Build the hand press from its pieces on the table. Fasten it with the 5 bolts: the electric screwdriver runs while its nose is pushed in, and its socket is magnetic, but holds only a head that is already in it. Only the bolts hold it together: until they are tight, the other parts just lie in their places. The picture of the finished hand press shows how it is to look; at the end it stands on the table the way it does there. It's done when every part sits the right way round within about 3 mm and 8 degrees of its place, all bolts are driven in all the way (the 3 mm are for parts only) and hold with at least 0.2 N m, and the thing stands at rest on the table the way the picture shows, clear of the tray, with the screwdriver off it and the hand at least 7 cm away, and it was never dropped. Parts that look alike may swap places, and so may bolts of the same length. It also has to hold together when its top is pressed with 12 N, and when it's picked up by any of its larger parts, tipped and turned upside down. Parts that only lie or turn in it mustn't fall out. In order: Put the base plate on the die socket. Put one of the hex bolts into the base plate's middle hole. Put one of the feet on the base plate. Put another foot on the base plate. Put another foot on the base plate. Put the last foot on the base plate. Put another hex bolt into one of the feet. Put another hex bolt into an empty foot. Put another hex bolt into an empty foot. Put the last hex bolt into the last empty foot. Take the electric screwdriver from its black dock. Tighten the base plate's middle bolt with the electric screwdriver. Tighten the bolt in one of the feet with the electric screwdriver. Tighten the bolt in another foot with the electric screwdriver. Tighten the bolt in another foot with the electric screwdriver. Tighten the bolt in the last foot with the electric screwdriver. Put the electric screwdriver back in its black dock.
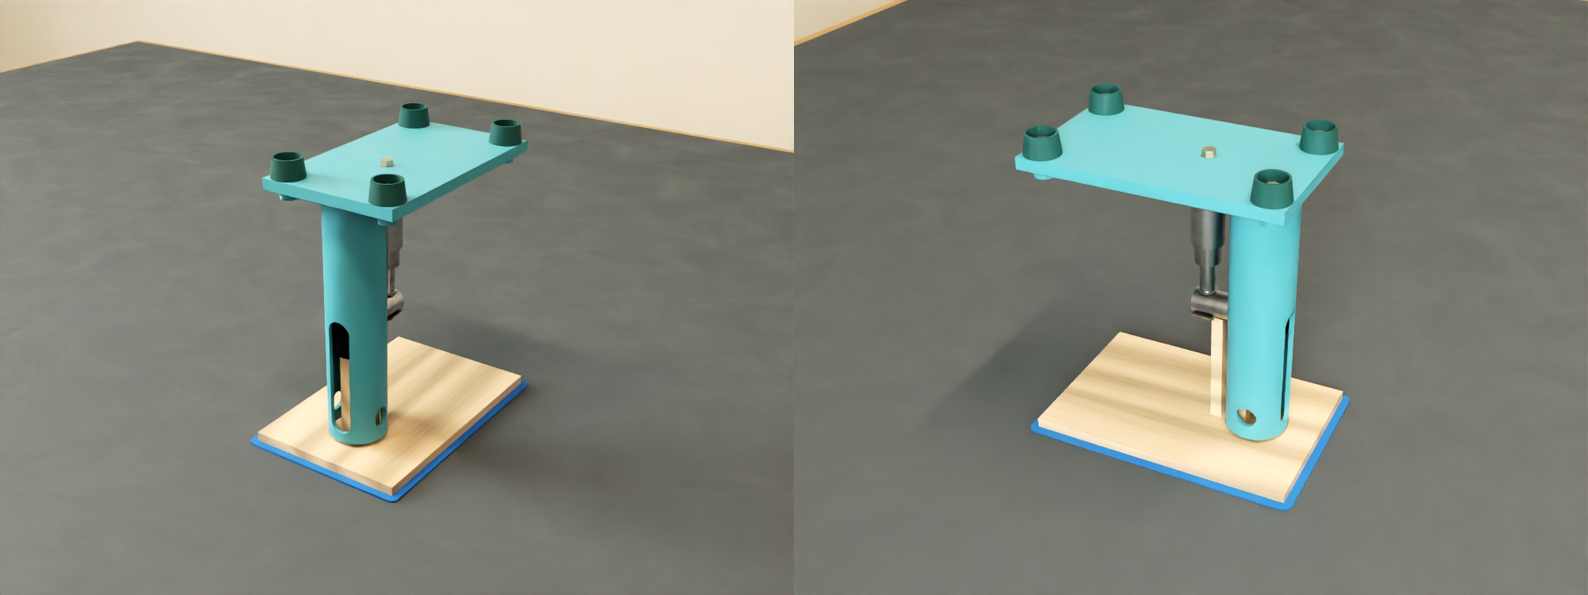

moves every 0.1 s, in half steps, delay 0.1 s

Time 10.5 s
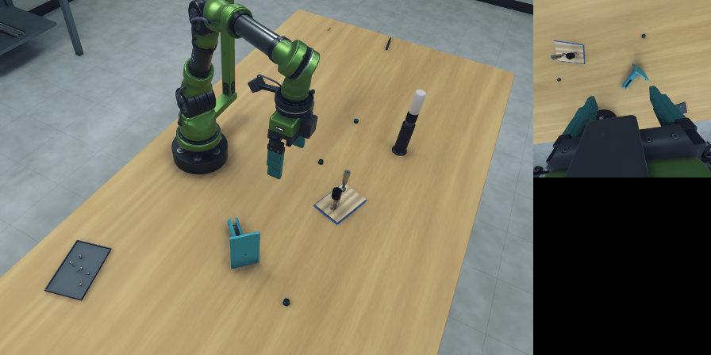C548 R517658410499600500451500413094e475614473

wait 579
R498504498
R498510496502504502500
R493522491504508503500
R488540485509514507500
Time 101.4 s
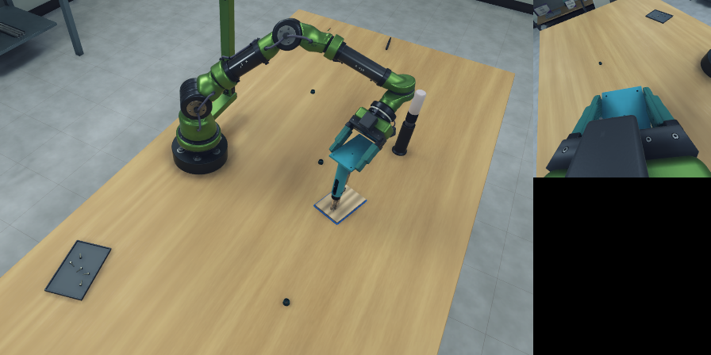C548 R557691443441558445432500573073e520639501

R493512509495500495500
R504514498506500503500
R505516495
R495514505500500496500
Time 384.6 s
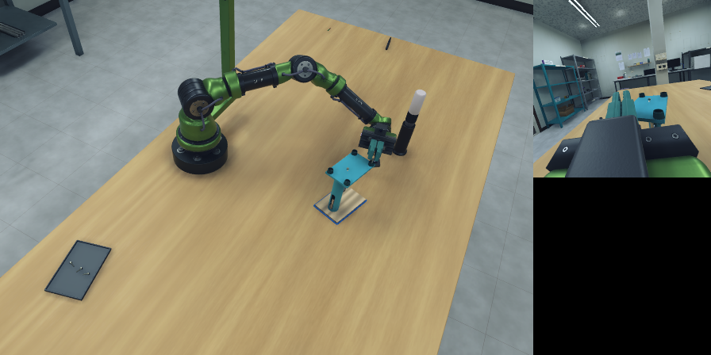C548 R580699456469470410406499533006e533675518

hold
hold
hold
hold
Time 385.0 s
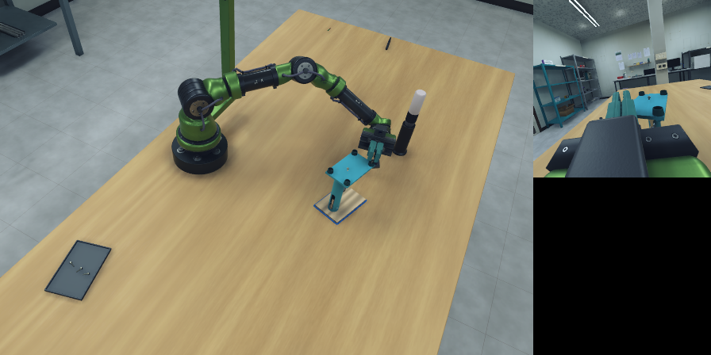C548 R580699456469470410406499533006e533675518

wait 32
R498500500
hold
hold
hold
hold
hold
hold
hold
hold
hold
hold
hold
hold
hold
R500500500500500500515
R500500500500500500508
hold
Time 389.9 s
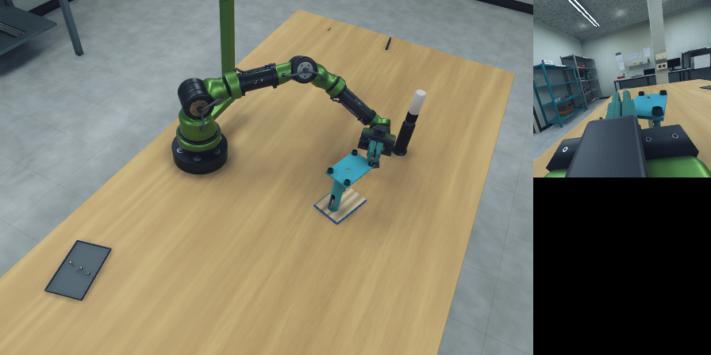C548 R579699456469470410406499533006e533675518

hold
hold
hold
hold
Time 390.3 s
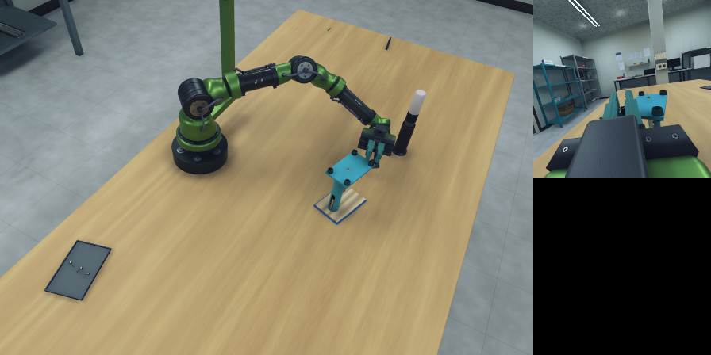C548 R579699456469470410406499533014e533675518

hold
hold
hold
hold
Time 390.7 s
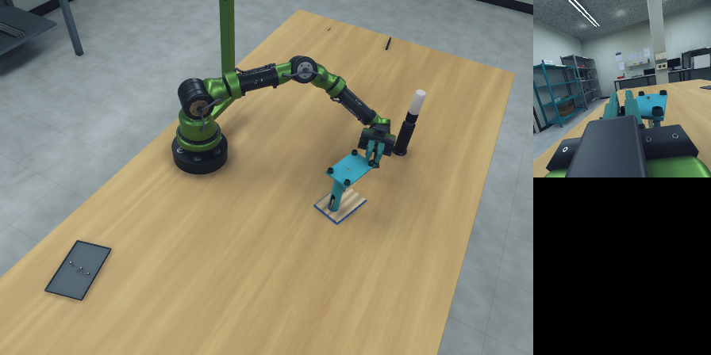C548 R579699456469470410406499533014e533675518

hold
hold
hold
hold
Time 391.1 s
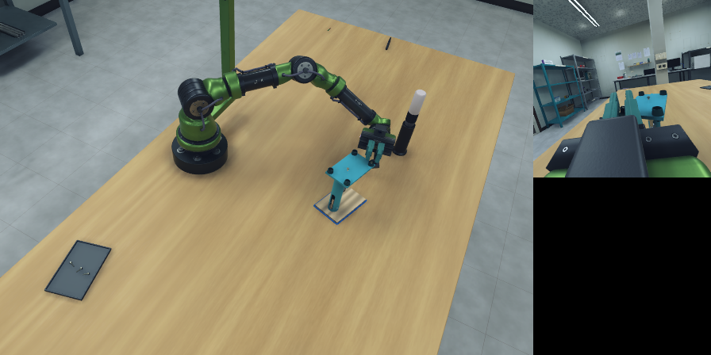C548 R579699456469470410406499533014e533675518

hold
hold
hold
hold
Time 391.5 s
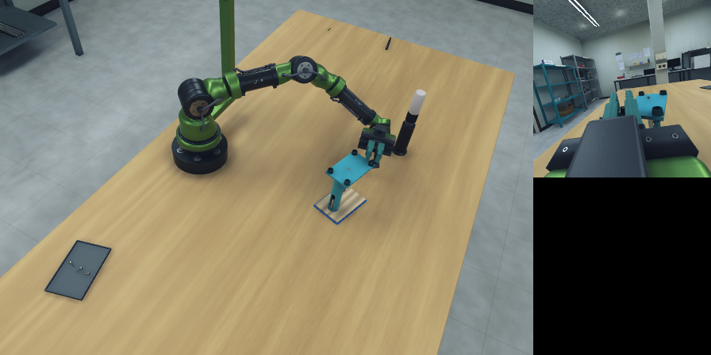C548 R579699456469470410406499533014e533675518

hold
hold
hold
hold
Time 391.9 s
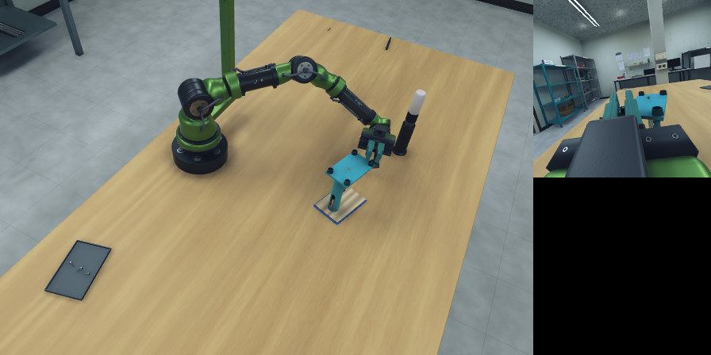C548 R579699456469470410406499533014e533675518

hold
hold
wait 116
R500496500
R500488500
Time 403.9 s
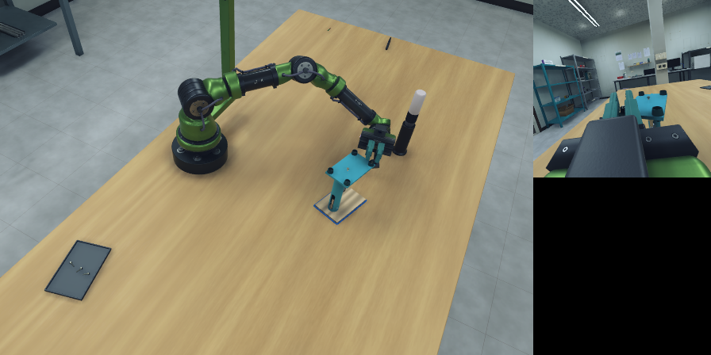C548 R579699456469470410406499533014e533675518

R498476496502498504496
R489462493505496509500
R481454490510496515500e479422496
R474456487517494520500
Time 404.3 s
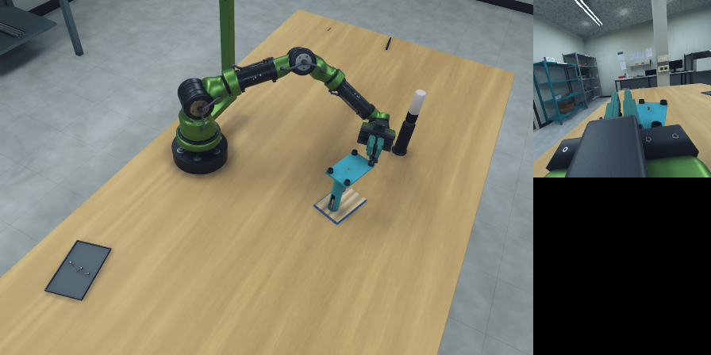C548 R577692454473471408405492531010e530664518

R468462484521492526500
R464466486521490528500
R464466486521490528500
R464466486521490528500
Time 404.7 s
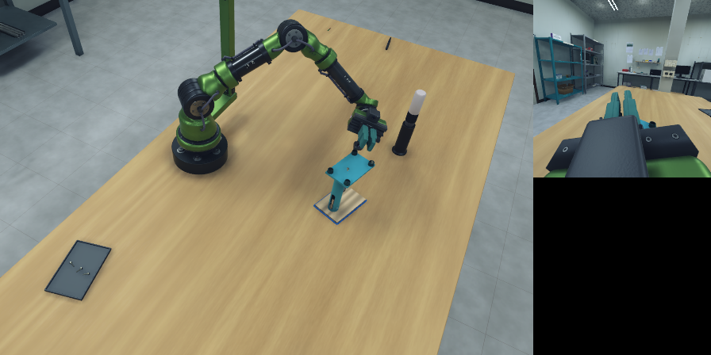C548 R570684451485482403407468521010e520643515

R464464486521490528500
R464464486521490528500
R462464486522490530500
R460466485522490530500
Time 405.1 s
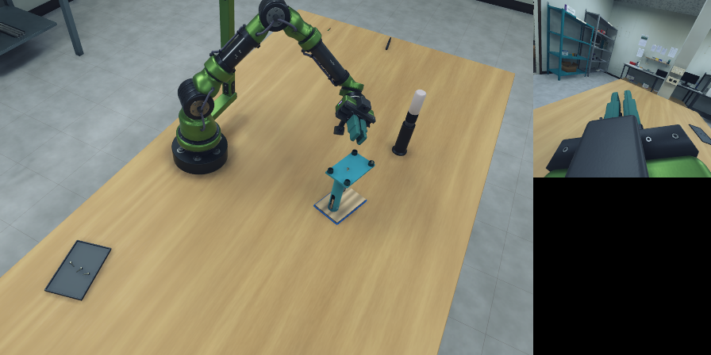C548 R562676448495496400416447506010e506627510

R460466485521492528500
R460468483521492526500
R458470483523490525500
R453472481525490525500
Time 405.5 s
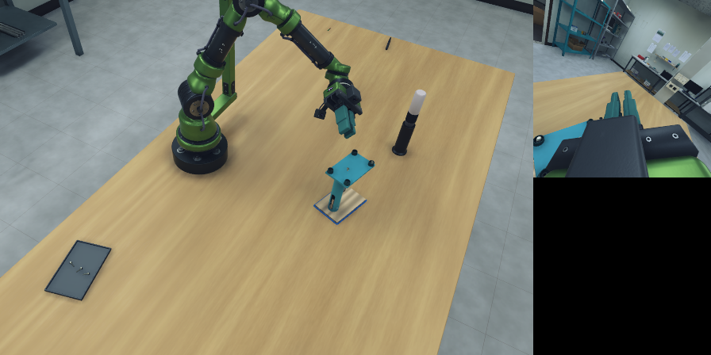C548 R553669445502512401429431491010e489616503

R451474478525492525500
R447480474527492523500
R442484471529492521500
R438488469531492520500
